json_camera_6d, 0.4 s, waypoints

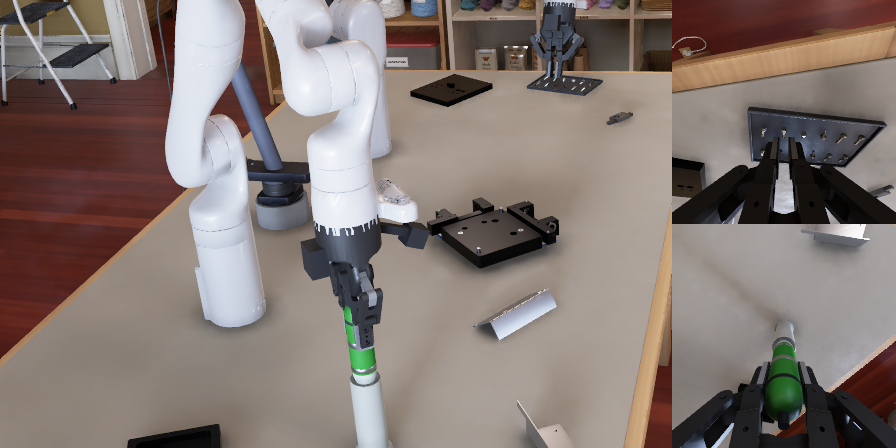R 26 119 1241, 10 89 44, 34 39 -86, 31. L 517 -371 2450, -6 99 16, 86 13 -49, 10. Camera 851, -12 -89 -44
{"right": {"position": [0.026, 0.119, 1.241], "rotation": [0.935, -0.237, 0.262, 0.338, 0.386, -0.858], "gripper": 0.031}, "left": {"position": [0.517, -0.371, 2.450], "rotation": [0.505, -0.107, 0.856, 0.861, 0.129, -0.492], "gripper": 0.010}}

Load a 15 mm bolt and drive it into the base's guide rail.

{"right": {"position": [0.026, 0.119, 1.241], "rotation": [0.932, -0.250, 0.263, 0.345, 0.384, -0.856], "gripper": 0.000}, "left": {"position": [0.517, -0.367, 2.453], "rotation": [0.506, -0.115, 0.855, 0.861, 0.128, -0.492], "gripper": 0.011}}
